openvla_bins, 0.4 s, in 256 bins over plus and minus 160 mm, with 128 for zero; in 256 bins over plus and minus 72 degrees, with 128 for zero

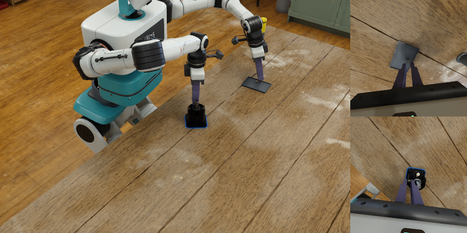R 80 -64 1477, 1 77 64, 3 64 -77, 13. L 381 -182 1681, 25 74 62, 2 -65 76, 16. Base. Camera 982, 0 -77 -64

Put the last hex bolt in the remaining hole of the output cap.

128 128 128 128 128 128 26 131 138 135 128 128 128 19 128 128 128
